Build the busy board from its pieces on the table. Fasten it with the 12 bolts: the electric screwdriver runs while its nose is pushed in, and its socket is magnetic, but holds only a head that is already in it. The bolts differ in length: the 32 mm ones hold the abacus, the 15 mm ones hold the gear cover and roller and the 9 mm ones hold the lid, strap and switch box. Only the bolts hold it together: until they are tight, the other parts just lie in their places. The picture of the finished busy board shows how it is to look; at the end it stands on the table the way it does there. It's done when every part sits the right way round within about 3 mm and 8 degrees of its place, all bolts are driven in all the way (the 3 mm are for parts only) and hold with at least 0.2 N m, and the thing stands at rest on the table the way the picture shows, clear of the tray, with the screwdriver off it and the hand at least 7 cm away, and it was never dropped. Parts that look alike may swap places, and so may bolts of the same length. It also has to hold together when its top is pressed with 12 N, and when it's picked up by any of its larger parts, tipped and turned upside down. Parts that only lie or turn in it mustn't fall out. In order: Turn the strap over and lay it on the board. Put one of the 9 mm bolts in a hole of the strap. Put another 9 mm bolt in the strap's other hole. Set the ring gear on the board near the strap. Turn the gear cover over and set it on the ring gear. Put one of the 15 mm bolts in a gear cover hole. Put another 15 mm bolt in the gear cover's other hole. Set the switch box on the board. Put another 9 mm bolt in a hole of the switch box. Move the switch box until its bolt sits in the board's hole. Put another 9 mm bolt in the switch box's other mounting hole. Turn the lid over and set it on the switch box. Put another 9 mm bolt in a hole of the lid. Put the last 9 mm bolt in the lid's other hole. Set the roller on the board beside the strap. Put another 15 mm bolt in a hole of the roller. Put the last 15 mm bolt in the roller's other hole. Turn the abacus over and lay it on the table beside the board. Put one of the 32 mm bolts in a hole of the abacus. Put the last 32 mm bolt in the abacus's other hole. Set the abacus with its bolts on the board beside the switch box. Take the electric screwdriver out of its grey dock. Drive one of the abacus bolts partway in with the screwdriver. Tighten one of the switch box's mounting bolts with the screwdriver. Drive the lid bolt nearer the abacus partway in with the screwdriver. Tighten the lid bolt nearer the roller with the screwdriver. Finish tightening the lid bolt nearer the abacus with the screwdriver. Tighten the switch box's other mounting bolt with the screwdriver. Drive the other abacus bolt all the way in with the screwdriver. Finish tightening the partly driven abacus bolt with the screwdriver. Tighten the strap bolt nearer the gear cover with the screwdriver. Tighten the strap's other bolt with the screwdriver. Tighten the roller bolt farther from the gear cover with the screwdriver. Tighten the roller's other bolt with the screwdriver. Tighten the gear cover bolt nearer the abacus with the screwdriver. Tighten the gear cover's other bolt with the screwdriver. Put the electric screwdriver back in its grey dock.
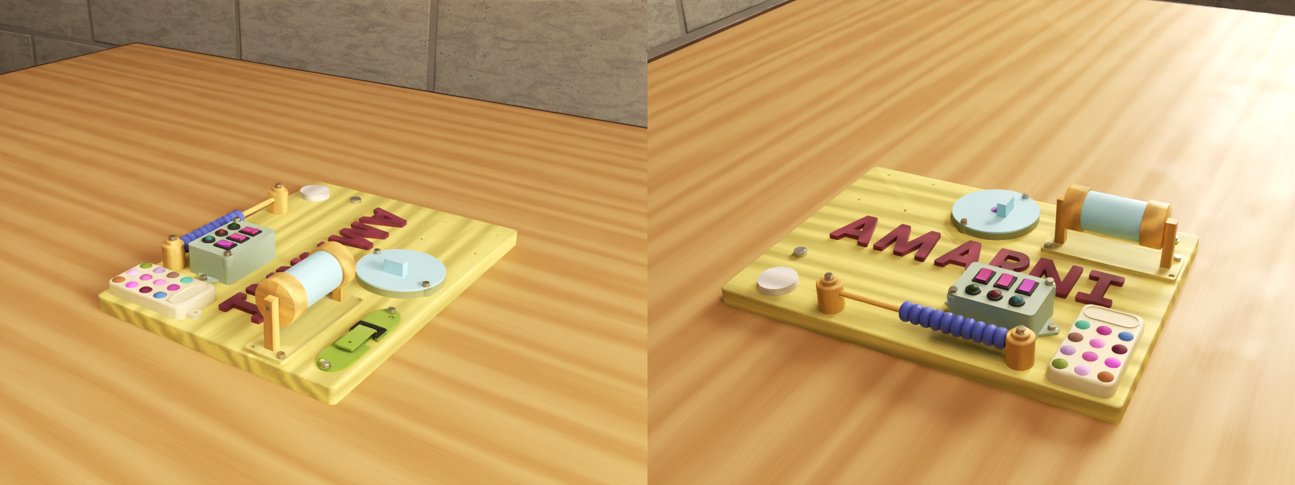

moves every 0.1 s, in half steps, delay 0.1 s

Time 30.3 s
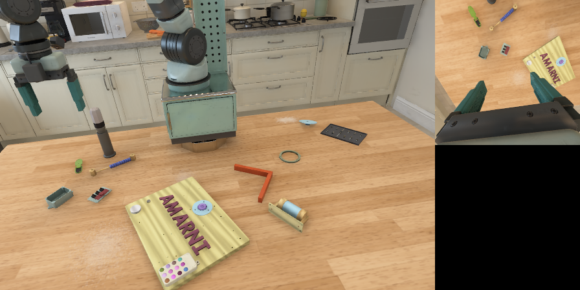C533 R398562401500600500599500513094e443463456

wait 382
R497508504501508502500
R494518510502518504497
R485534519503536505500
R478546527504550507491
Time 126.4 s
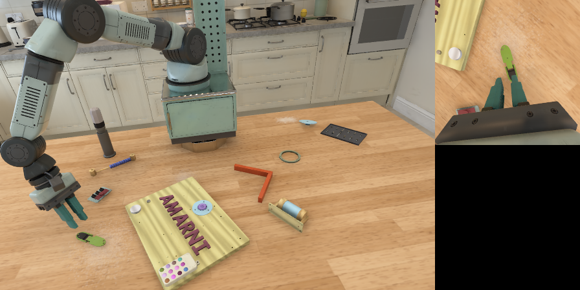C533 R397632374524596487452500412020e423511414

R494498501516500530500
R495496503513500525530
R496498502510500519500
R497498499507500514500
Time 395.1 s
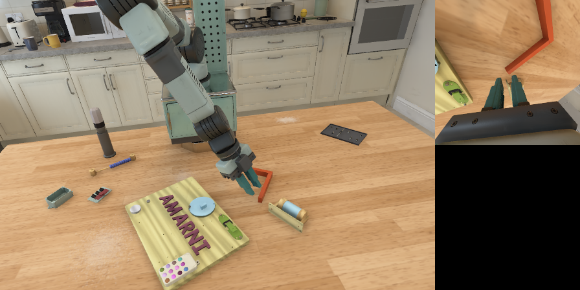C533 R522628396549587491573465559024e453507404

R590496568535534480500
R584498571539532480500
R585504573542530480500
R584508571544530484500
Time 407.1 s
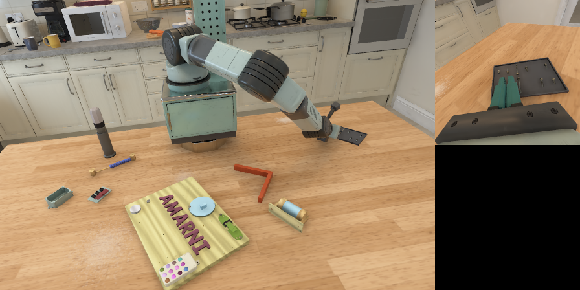C533 R607637484558547567576500435006e523552413

R463478456488508504500
R445482434484512504500
R432488422480514506500
R425494417478514509500
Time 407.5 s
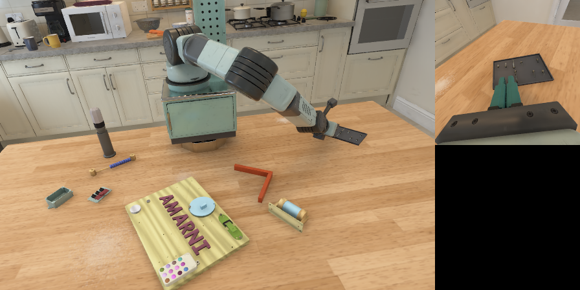C533 R599632474561554558571496430006e507550403

R422496415477516512500
R422498415477518512500
R421498413476518515500
R422498416475516517500
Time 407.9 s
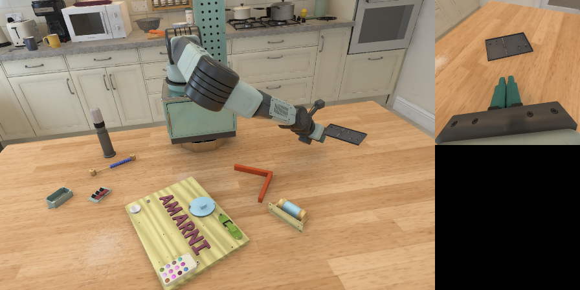C533 R583632457562567541563489423006e485549396

R422496415474518520500
R420496411475518522500e437448497
R421494408476520524500
R423494409477518525500
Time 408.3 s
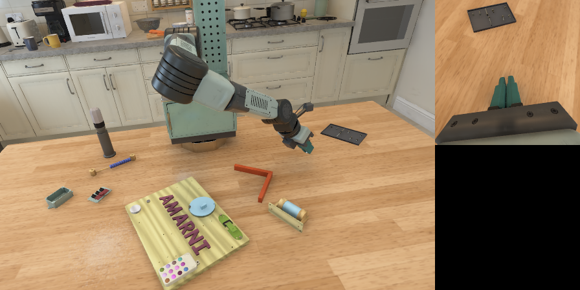C533 R566631439555581520555483418006e471538395

R422496407478518527500
R423496409482518530500
R417494410483520532500
R417492415484520533500e500422522
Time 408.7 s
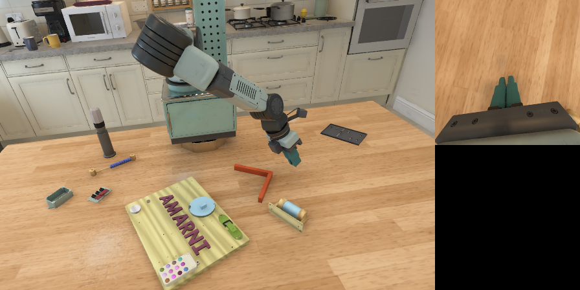C533 R550630420540592501547481414006e468521398

R412490417486518534500
R408492419491518534500
R405492426493518535500e497452520
R400496435496518536500
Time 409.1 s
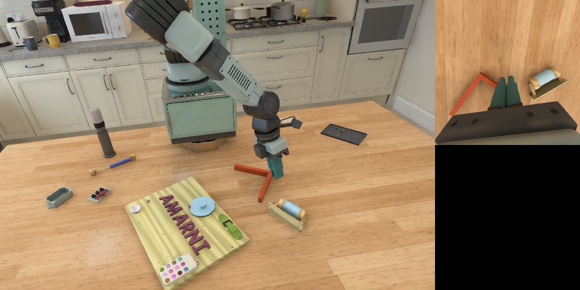C533 R531628403517598489539484410006e468508403

R395498442499518537500
R395500451501516536500e487490505
R390500463504516534500
R392504475506516533500
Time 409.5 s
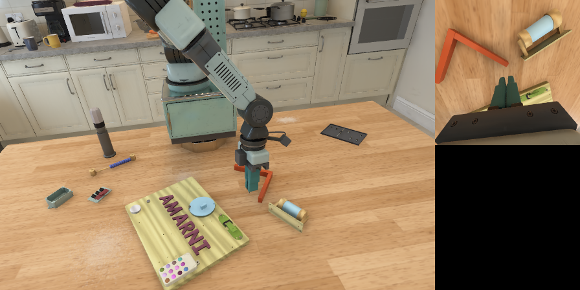C533 R510627392490599488531492405006e464505404

R400506487507516530500
R419510497508512523500
R445510502506510515500
R467508501503506510500
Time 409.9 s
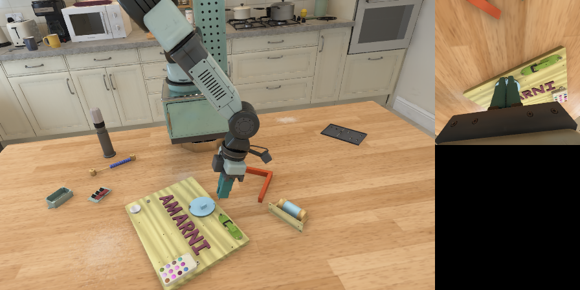C533 R490629389471596496522502402006e462506404

R487502500
R496500500501500502500
R500500500
hold
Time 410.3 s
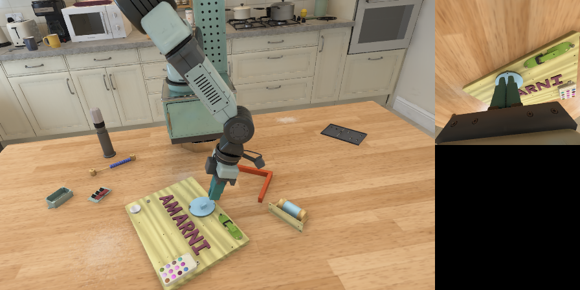C533 R487629390468595497520504402006e462506404

hold
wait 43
R501502502
R505504502
R508506503
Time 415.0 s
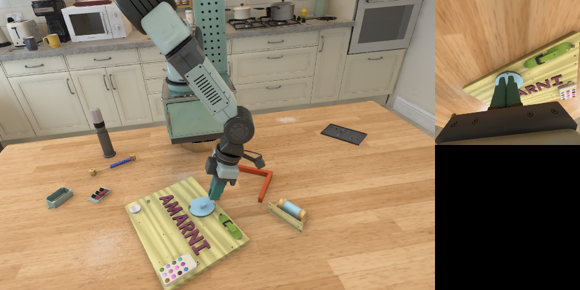C533 R488630390468595497520504402006e462507403

R508508503
R508508503
R507510501
R507510501
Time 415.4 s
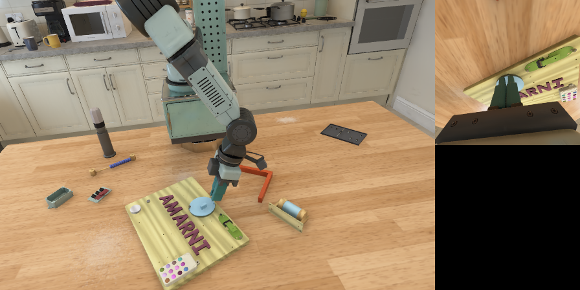C533 R489631390468595497520504402006e464508403

R504512500
R502510499
R499508498e494510497
R499506498
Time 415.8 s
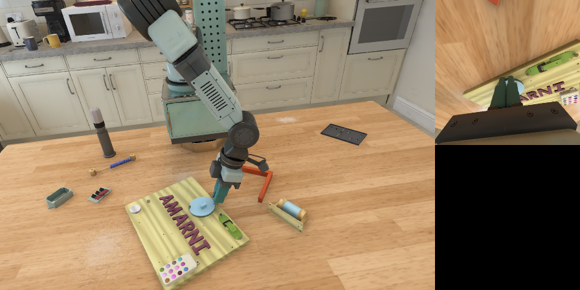C533 R490633390468595497520504402006e464510402

R500508500
R502508499
R502508499
R501508497
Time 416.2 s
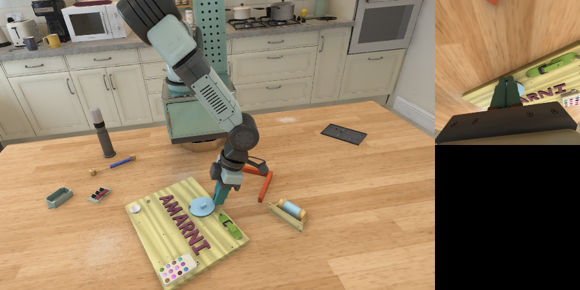C533 R490635390467595497520504402006e464512401

hold
R499504498
R500502500
hold
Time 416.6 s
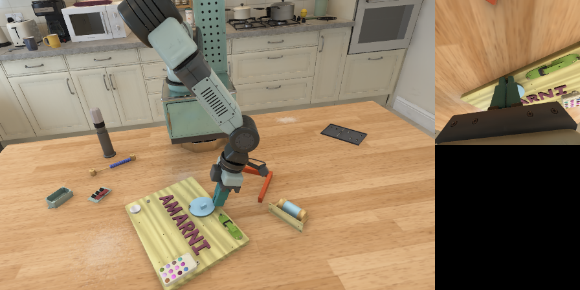C533 R490636390467594497520504402006e465513401

R502500499
hold
hold
hold
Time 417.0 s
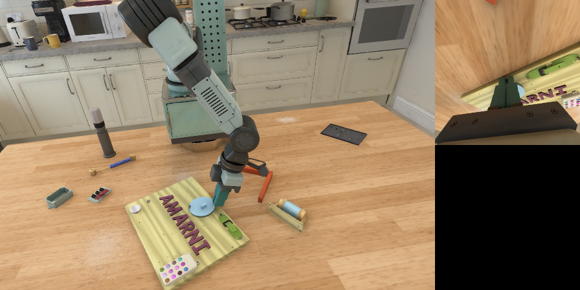C533 R490636390467594497520504402006e465513401

hold
hold
hold
hold
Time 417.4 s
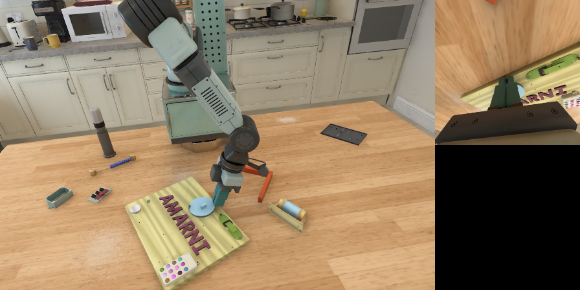C533 R490636390467594497520504402006e465513401

R502500499500500500516
hold
hold
hold
hold
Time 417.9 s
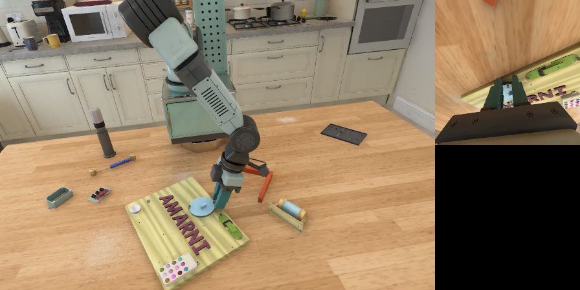C533 R490636390467594497520504402022e465513401

hold
hold
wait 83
R497492499
R495478498
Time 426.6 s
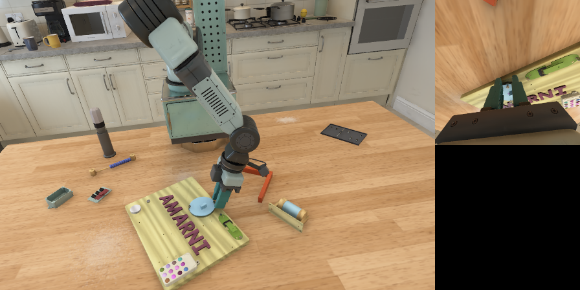C533 R490636390467594497520504402022e465512401

R479468491504496498500
R455468478509490495500
R430478474512486494504
R409486473513482491500
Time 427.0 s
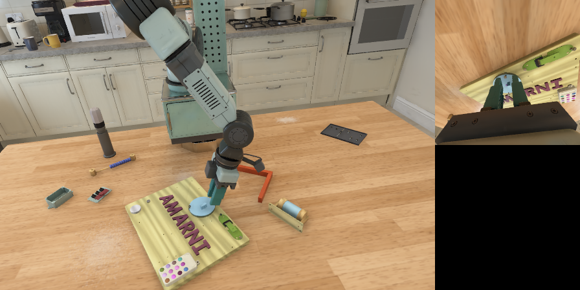C533 R484630387469595500525507403022e455507404

R402494481513482491505
R393496486513480491500
R394496497511480490511e402496538
R392498509510480488500
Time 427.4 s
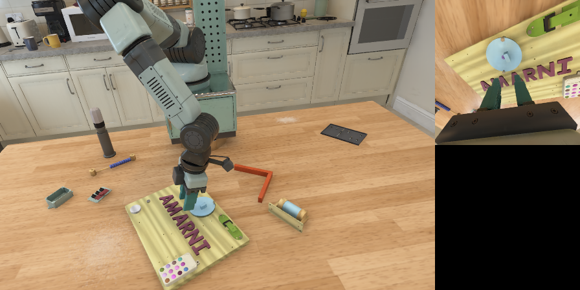C533 R463628383475597505538514409038e436506410

R394500517510480488511
R396502521508478489500
R394504526505478488511
R396504530503478489500
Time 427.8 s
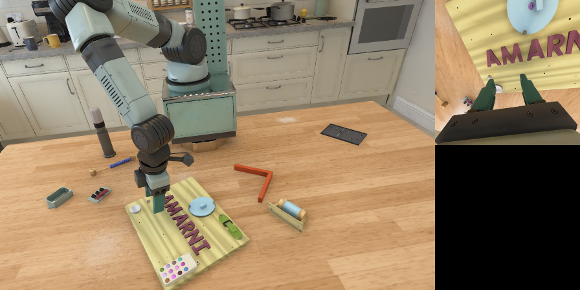C533 R441628387483598507553516416060e418505421

R397502531503480489505
R398498533503480489500
R396496534502480490500
R397496536500478491500
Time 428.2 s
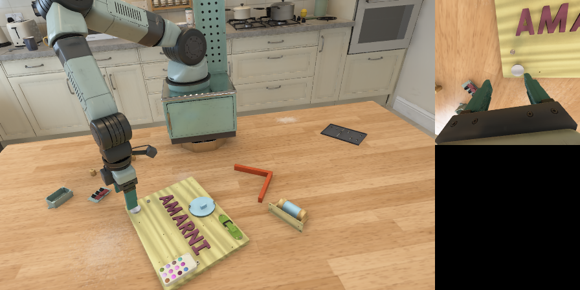C533 R420628394490599508566513426069e403505435

R398500533498480492500
R398502529498480492500
R394506526498482492500
R395508523496482493500
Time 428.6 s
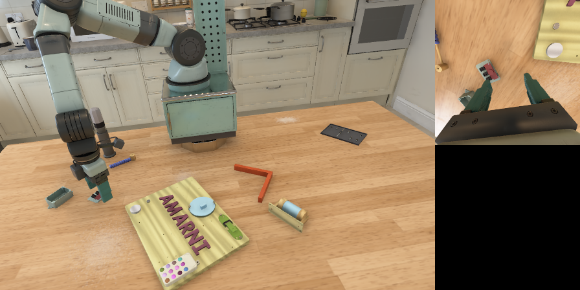C533 R398628400495600505576507436069e392508451

R395510523495482496500
R398508524495484496500
R403504521496486497500
R414500518496488497500
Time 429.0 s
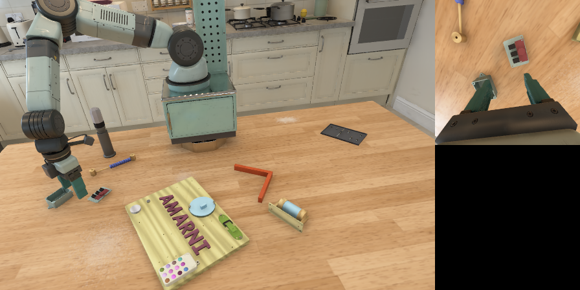C533 R377630405499600502583502445069e384516463

R435500514497490499500
R454498511497492499500
R474498507
hold
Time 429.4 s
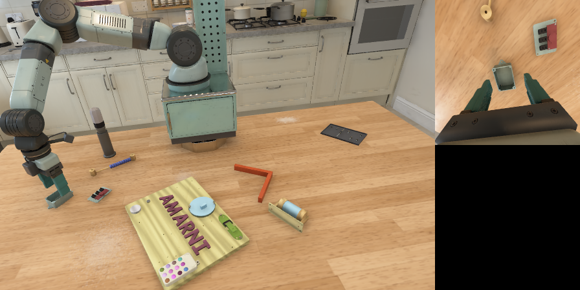C533 R364630408500600500587500451069e382520469

hold
hold
hold
hold
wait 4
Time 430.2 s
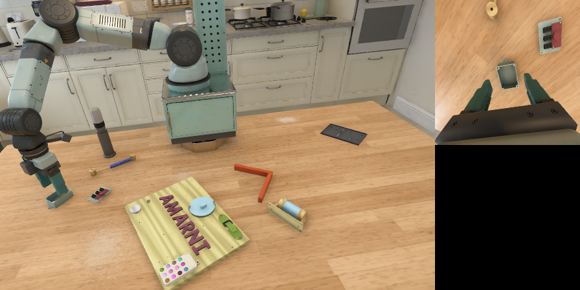C533 R364630408500600500587500451069e382519468

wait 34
R499494498501504502500
R501486497502512504500
R501486497504528507500
R500494500505544513500
R502498499506558520500
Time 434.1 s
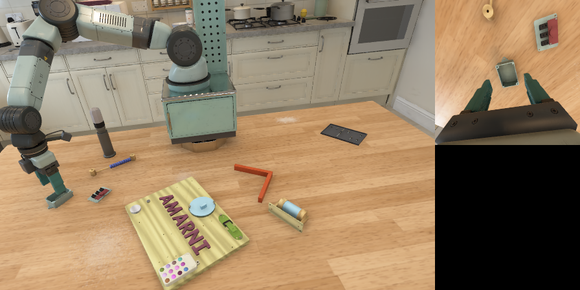C533 R364628408496600502579504439069e384515465

R501498497506568524505
R499498498502572526500
R500498500500574530506
R500498500498572530500e534480444
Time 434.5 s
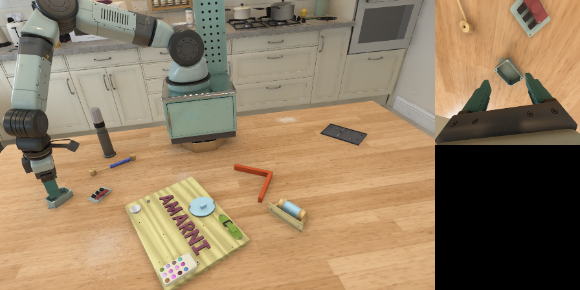C533 R364627407482598510540517410077e391509452

R504498498493572531508
R502500499490570532500
R504504498489570535503
R502512499488560533500
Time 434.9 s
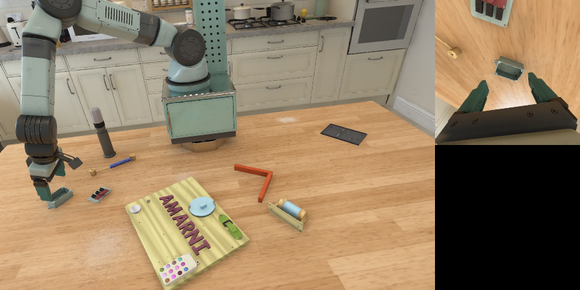C533 R364627407468593518488515402088e399507441

R503518501488552529500
R501522502489538522500
R500524500492526515500
R500518500497514508500
